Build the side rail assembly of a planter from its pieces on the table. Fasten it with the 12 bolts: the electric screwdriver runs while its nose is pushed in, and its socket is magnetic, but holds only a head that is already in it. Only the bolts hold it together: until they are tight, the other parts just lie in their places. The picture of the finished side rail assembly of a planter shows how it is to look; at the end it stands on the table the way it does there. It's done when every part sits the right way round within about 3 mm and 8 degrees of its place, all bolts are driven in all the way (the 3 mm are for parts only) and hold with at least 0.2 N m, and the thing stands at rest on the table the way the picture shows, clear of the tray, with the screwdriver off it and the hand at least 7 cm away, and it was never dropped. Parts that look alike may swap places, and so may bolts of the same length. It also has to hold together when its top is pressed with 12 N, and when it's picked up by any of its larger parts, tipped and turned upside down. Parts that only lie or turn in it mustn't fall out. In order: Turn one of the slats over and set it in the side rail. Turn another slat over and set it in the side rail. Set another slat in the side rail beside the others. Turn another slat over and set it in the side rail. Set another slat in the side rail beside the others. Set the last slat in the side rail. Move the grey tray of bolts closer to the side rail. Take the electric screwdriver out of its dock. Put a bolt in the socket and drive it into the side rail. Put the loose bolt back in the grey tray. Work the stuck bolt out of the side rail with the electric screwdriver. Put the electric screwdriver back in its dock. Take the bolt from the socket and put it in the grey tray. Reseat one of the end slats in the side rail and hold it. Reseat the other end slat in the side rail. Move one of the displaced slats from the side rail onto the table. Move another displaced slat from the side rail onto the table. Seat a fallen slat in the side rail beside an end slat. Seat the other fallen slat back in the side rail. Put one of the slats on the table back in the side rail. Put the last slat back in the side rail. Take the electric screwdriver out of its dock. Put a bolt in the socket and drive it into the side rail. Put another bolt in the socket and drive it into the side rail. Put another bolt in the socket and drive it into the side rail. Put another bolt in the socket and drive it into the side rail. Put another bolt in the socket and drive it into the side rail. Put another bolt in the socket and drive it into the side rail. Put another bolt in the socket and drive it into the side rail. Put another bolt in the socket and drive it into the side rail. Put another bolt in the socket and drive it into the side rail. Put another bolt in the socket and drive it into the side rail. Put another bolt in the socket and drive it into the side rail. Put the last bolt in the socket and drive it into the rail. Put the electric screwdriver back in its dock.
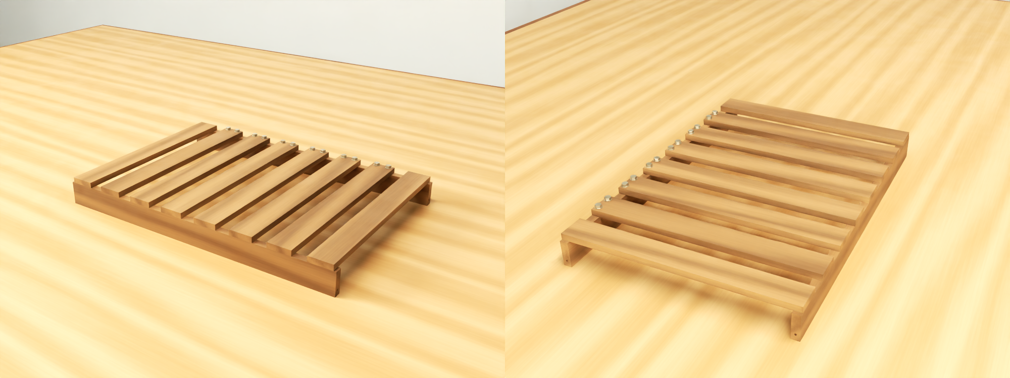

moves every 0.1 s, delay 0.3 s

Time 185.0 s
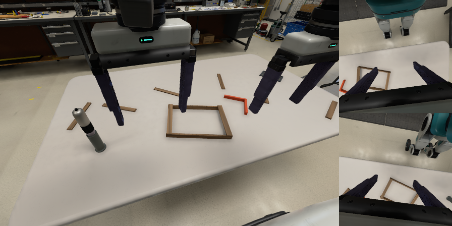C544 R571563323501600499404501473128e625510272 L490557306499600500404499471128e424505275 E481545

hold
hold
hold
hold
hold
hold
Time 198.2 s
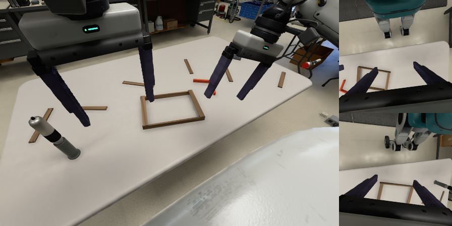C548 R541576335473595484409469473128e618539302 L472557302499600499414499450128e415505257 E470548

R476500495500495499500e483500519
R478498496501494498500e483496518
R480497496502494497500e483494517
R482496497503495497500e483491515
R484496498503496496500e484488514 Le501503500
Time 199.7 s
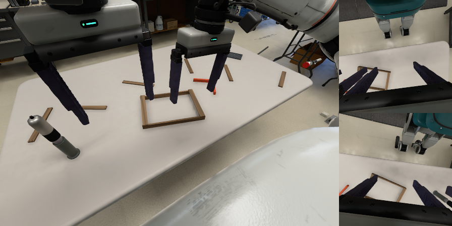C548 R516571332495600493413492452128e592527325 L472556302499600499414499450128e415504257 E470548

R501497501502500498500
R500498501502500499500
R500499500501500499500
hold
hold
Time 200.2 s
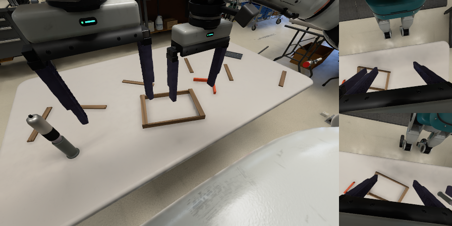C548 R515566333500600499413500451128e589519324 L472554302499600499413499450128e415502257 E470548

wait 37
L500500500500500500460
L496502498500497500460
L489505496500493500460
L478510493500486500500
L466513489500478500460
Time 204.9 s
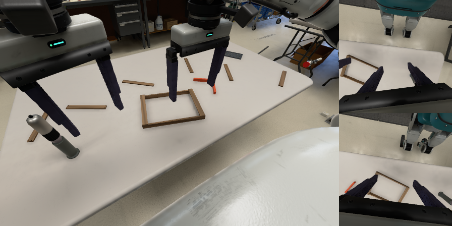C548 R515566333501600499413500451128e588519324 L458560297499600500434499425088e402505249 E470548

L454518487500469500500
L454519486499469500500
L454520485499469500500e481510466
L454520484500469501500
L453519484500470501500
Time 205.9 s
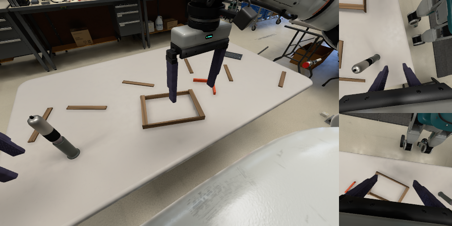C548 R515569333501600499413500451128e589521325 L407583280501600499545499411052e376520212 E470548

L453519484500470501500
L453519482500470500500
L453519482500469500500
L452519483500469501500
L452519485500470501500
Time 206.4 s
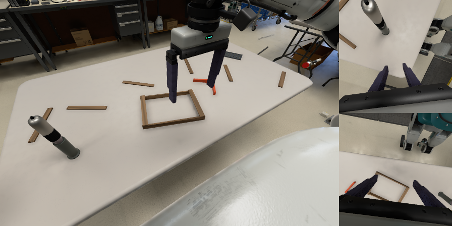C548 R515569333501600499413501451128e589521325 L384593272501600499584498446052e374526198 E470548

L452519485500470501500e500504494
L451519486500469501500
L454517487500471501500
L460517488500474501500
L470513492500481501500
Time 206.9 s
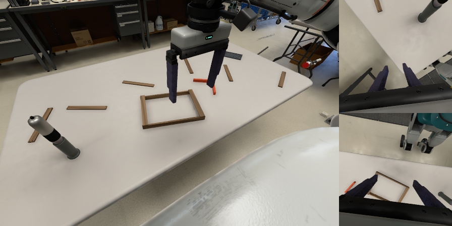C548 R515569333501600499413501451128e589521325 L356605262502600500600498508052e373531190 E470548

L481508495500488501500
L490503499500494501500
hold
hold
hold
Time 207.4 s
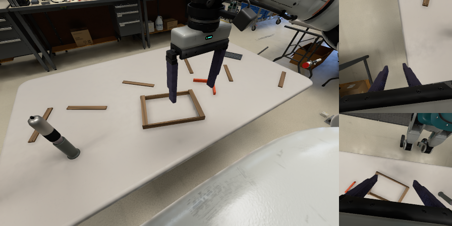C548 R516569333501600499413501451128e589521325 L337613256502600500587498549052e373534193 E470548

hold
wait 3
R501500500 L501500501 B500500496
R506500500500501500500 L502500508500501500500 B500500484
R515500499500504500500 L506500521500503500500 B500500467
R523500499500506500500 L510500534500506500500 B500500451
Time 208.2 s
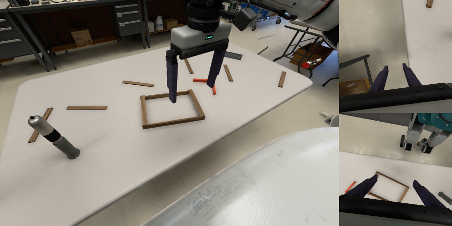C548 R516569333501600499413501451128e589521325 L336613257501600500586499550052e373534193 E470548

R526500498500506500500 L512500538500507500500 B500500440
R522500497500505500500 L511500532500505501500 B500500435
R515500497500504500500 L507499521500503501500 B500500436
B500500442
R496500500500499500500 L498500496 B500500452
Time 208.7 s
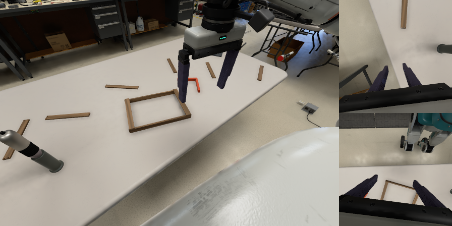C548 R529571330501600499410501457128e605525316 L345615264502600500589498545052e379536205 E470548

R487500501500497500500 L494501483501497500500 B500500466
R480500502500495499500 L490501471501495500500 B500500483
R475499503500494499500 L488500462500494500500 B506500496
R475499503500494500500 L489500464500494500500 B520500501
R482501503500496500500 L493501477500496500500 B535500501
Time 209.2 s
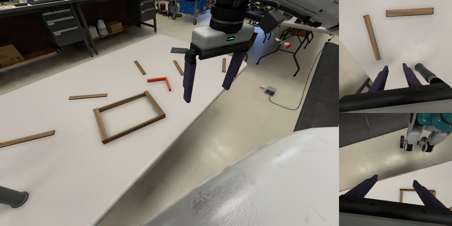C548 R529570330500600499408500460128e600525317 L342614273501600500591499541052e374535207 E470548

R491503504499498500500 L496502491 B545500501
R497501502 L499501497499499499500 B547500500
Le500496501 B540500500
L500500499500500500500 B526500500
L500499499
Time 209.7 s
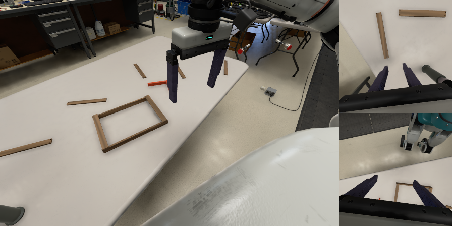C548 R515569334501600499412501452128e588521325 L335613259500600501587499549052e371534195 E470548

hold
hold
hold
hold
hold
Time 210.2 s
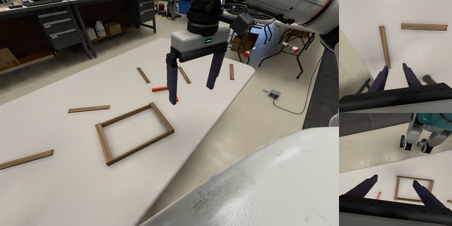C548 R516571332501600498413500451128e589522324 L336615256501600500587499550052e373535192 E470548

R500500500
hold
hold
hold
hold
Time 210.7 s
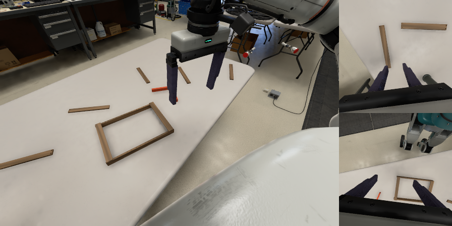C549 R517572330501600499413500452128e590523322 L337616255501600500587499550052e374536191 E470548

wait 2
E504500
E521500
E550500
E584500
E613500
E633500
E641500
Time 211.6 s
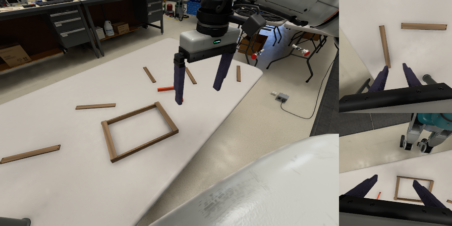C548 R521571332501600499410500456128e593522320 L337615264501600500589499546052e371535198 E475548

E636500
E618500
E589500
E553500
hold
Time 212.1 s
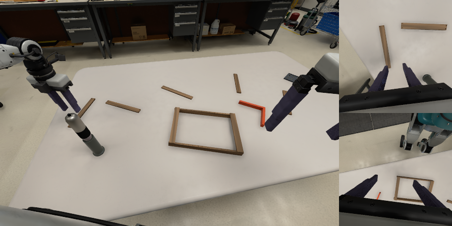C548 R578568295500600498402500520128e628520242 L392612355501600500598499482052e378533282 E514548

hold
hold
hold
hold
hold
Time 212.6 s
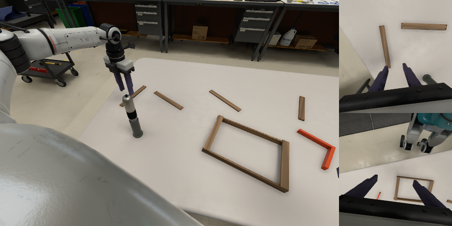C548 R598571264499600498416500554128e625523195 L445615386501600499585499448052e407535323 E532548

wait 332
L500500500500500500496
L498503501
L496506503
L492513507500500500506
L488520512
L487523513
L487524512
L489522509
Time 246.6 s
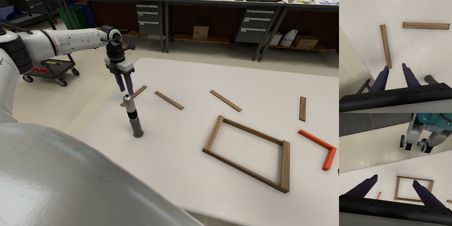C548 R598571263499600498416500554128e625523195 L444618388501600499585499447048e408537324 E532548

L494519505
L498517502
L500515501
L500514502
L500513500
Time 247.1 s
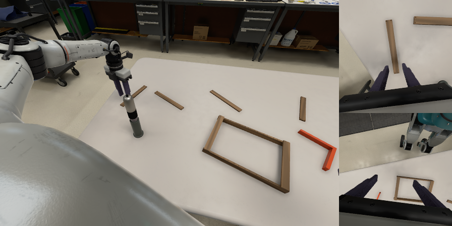C548 R598571263499600498416500554128e625523195 L438630393501600499585499447048e412542326 E532548

L500510500500500500500
L500507500
hold
hold
L500500500500500500460
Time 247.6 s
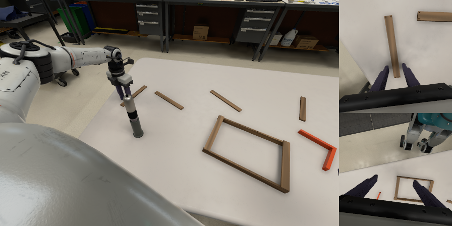C548 R598571263499600498416500554128e625523195 L438637393501600499585499447048e415545327 E532548

L500500500500500500460
L500500500500500500460
hold
L500500500500500500467
hold
hold
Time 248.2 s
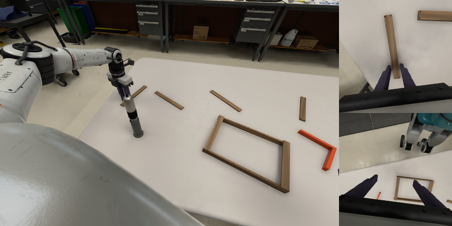C548 R598571263499600498416500554128e625523195 L438639393501600499585499447025e415545327 E532548

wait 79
R500500500500500500460
R499500501501501501460 L500497500
R498500503501503502460 L500492500
R495500506503507505460 L500482499
R491500509504510508460 L501473498
R488500511505513511464 L506467494498497497500
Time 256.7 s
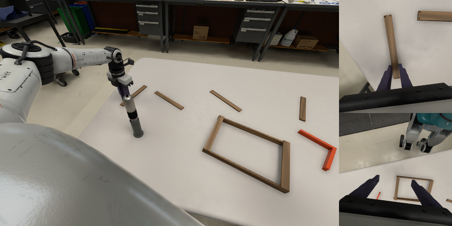C548 R598571263498600499417499555105e625523194 L438638393501600499585499447024e415545327 E532548

R487500513505515513500 L514466489496493495500
R487501514505515513500 L524469482494489492500
R486501515505515514500 L534473476491486490500
R485500515504515515500 L539475472488483488500e496493498
R486500515503515515500 L542475471487482488500
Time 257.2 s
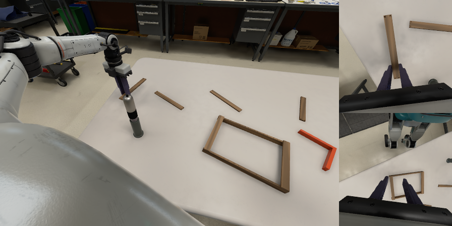C548 R593571268483598508431483570052e626525192 L441624391505600497587494451024e410540325 E532548

R486501515502514515500 L542475471487482488500
R486500515502514516500 L542475469485482488500
R486499515502514516500 L541475469484483489500
R486498514501513516500 L540475470483484490500
R486498514500513517500 L540474471482484490500
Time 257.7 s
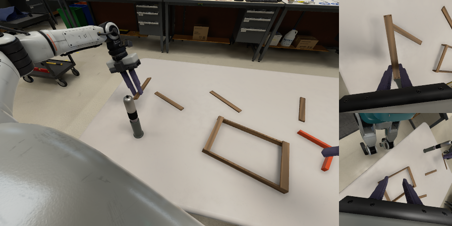C548 R585573277459588523464461585052e626530189 L465609374531593481593466488024e407538324 E532548

R487497515499512518500 L541474471482484491500
R488498514499511518500 L541474471481485491500e498498499
R488498513499511518500 L540473471480486492500
R488499513498511518500 L539473471479487492500
R488498513497510518500 L540473471479488493500
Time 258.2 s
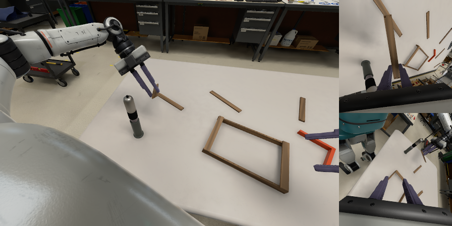C548 R577572285440572535500456590052e626534187 L488594358555577467583453530024e405538322 E532548

R488497514497509519500 L540471472478489493500
R488497514496508519500 L539471472478490493500
R488498514496508519500 L540471472477491494500
R488498513496507520500 L541471471477492494500e507501504
R488498512496506520500 L540472470476493494500
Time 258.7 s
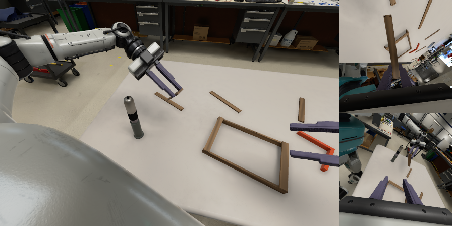C548 R570572292426551545531467589052e626539186 L510580342573552456566463565024e405539323 E532548

R488497513495506520500 L537472471476493495500
R488497513495505520500 L536473471476495495500
R490496513495504520500 L536473471476496495500
R490496513495503519500 L535476473478498496500e516506508
R488497513495502518500e499518513 L532481477483499497500
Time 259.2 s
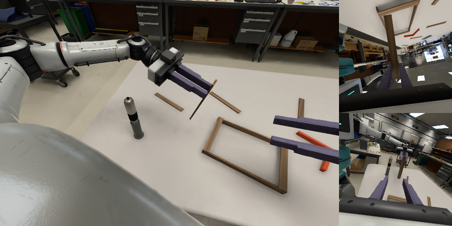C548 R563569300417525550550491586052e626544191 L532562327584523450553492585024e409539325 E532548

R487497513496501516500 L527486482489499497500
R486497512497501512500 L521492487494499498500
R485499511498500507500 L515497492497500499500
R485500510 L510500495499500500500
R488501508 L505500498
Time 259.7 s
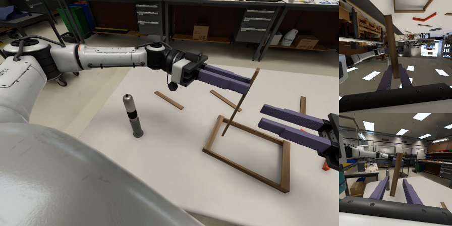C548 R556567306415502552552516584052e625553196 L549551314586501448551516585024e418543329 E532548

R491501505500501500460
R495500503500500500460
R499500501500500500460
hold
R500500500500500500460
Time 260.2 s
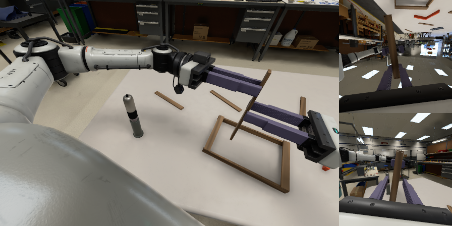C548 R550568310415499553551519584052e624556202 L553551312586500449550517585024e422544330 E532548

R500500500500500500471
hold
hold
hold
hold
hold
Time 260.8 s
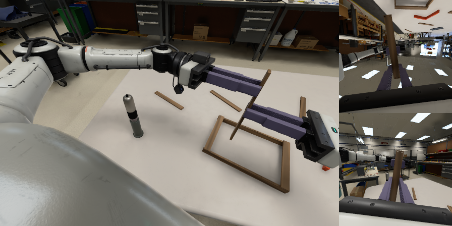C548 R550568311415499552551519584024e624556202 L553551312586500449550517585024e422544330 E532548

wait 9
E494500
E472500
E439500
E406500
E383500
E377500
E388500
E415500
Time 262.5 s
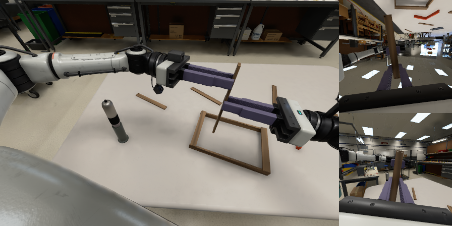C547 R536565320408499539538519591024e626554225 L539548322593500462537517591024e406542320 E520548

E450500
hold
hold
hold
hold
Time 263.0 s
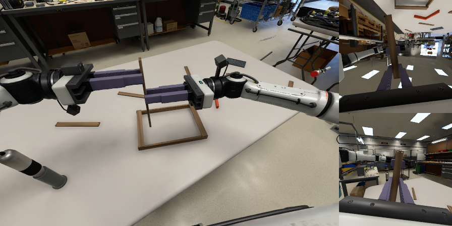C549 R480563323402499483483519597024e607552291 L481546326598500519482517597024e371540252 E489548

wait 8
L500500500500500500520
hold
hold
hold
hold
hold
L499500500500500500508
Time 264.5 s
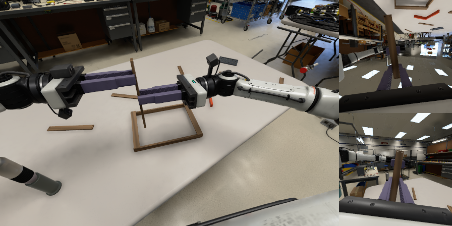C549 R475563322402499478478519596024e604552296 L476546325597500523477517596027e370540246 E487548

R503499501 L495500499
R506499502 L489500498
R511501503500500499500 L481501496501500502500
R514504504499500497500 L474502494503500504500
R515508506497500493500 L473504491507501509500
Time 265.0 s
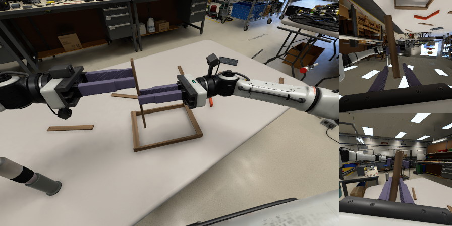C549 R476563322402499478478519596024e604552296 L476546325597500523477517596052e370540246 E487548

R515514509495501488500 L474507489510502515500
R513520510492501482500 L477509488514503520500
R512525511490503477500e499470506 L480511487516504524500e495479486
R511527512489504475500 L480511487516506525500
R511527513490506475500 L480510486516508525500
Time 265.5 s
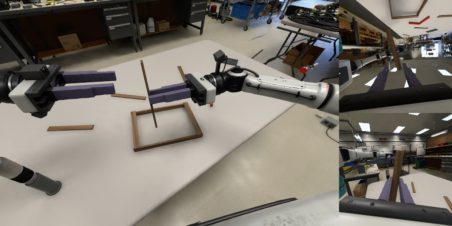C549 R483567325403508479481526595024e608547294 L463548321597511523476504597052e366536237 E487548

R511528514490507474500 L479510487516510525500
R512526514491508474500 L479509487515511525500
R513526513492510475500 L479510486513513524500
R514526514492511476500e481470509 L479511485512514524500
R514525514493512476500 L479510485512516524500e502488500
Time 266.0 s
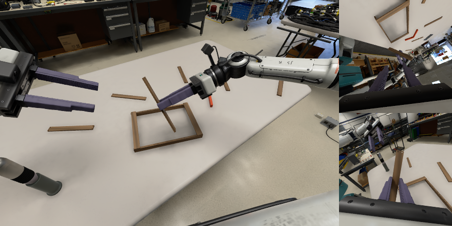C549 R490582331413546481506548588024e605533298 L452555313586547521496466594052e364528231 E487548

R514524514494512475500 L477509485511517524500
R514524514496513476500 L477508485509518523500
R515525514497515476500e470482509 L476510486507519523500
R516524515498516476500e472493510 L476509486505520523500
R516523515499516477500e470498510 L477508486504521523500
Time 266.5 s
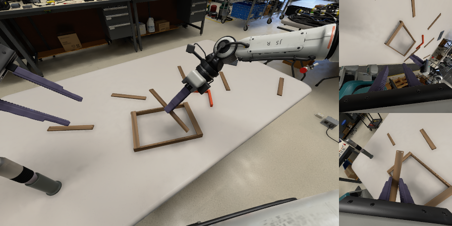C549 R497593338436576487542549576024e593517304 L441559306565574516535452581052e365521229 E487548

R515523515500516478500e469502510 L477508486503522522500
R515522515502516478500e469507510 L476507486501522521500
R515522514503517478500e468510510 L477505487500520519500
R515522513504517479500e466512509 L480505489499518517500
R514519512505515481500e469514507 L485504491498514513500
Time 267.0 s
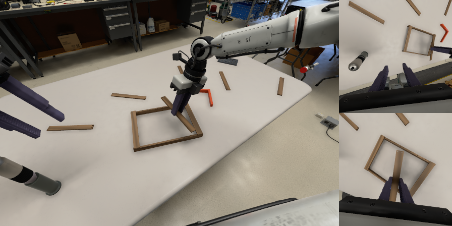C548 R507608346473596495578525557024e578514311 L428566299532594507579469554052e368518232 E487548

R513516511506513483500 L491502494498509508500
R509511508505510488500 L496500497499504504500
R505506505503506492500
R502503502
R501501501501501499500
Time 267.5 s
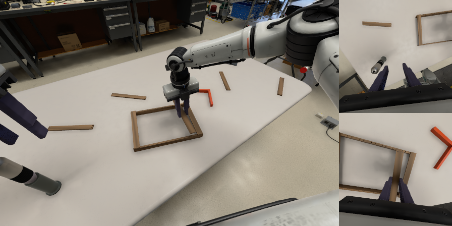C549 R515618353514599504595485528024e560519314 L416567291503600500597497522052e368513235 E487548

hold
hold
R500500499
hold
hold
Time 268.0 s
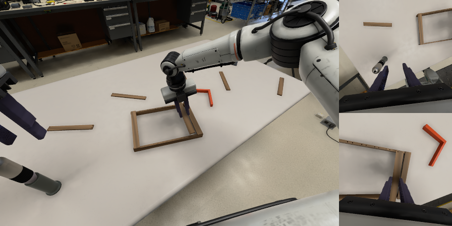C549 R516619354522597507595477521024e555520314 L416567291501600500598499522052e368513235 E487548

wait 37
R500501501e502505501
R500505502
R501510502e503512502
R501514503
R502515504 L500501500
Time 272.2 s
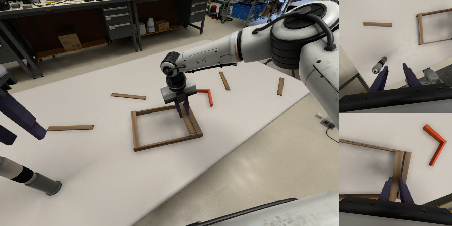C549 R516619354522597507595477521024e556521314 L416567291501600500598499522052e368513235 E487548

R501513503500499501500
R501509501
R501505500
R500504500
hold
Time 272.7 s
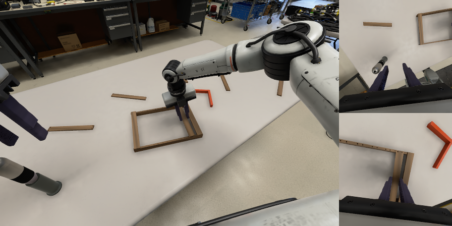C549 R517628356521598506595478522024e556528315 L416568291501600500598499522052e368513235 E487548

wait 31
R500503500
R499503500
R499503500500500500500
R500503500
hold
hold
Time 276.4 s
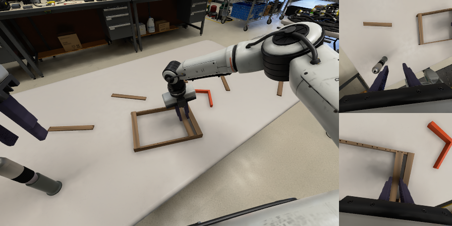C549 R516628356521598507595478522024e556528315 L416568291501600500598499522052e368513235 E487548

hold
hold
hold
hold
hold
hold
hold
hold
hold
hold
hold
hold
hold
hold
hold
hold
hold
hold
hold
hold
hold
hold
hold
hold
hold
hold
hold
hold
hold
hold
hold
hold
hold
hold
R501502499
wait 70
R501500500500500499515
R501500500500500499509
hold
